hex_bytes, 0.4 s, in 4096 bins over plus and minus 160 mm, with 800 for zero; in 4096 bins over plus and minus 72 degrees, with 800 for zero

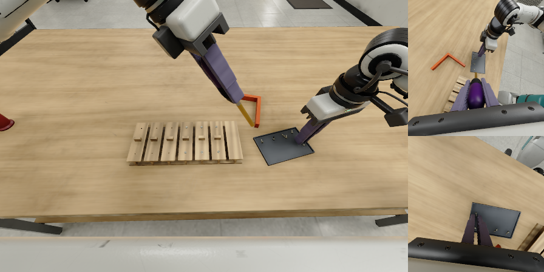R 287 399 274, -2 100 6, -95 0 -32, 8. L 51 216 260, 55 84 0, 44 -29 -85, 31. Base. Camera 421, 0 82 58, 100 0 0

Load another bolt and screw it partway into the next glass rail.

8037FE84A800800800F5F800800800800800800FFF800800800
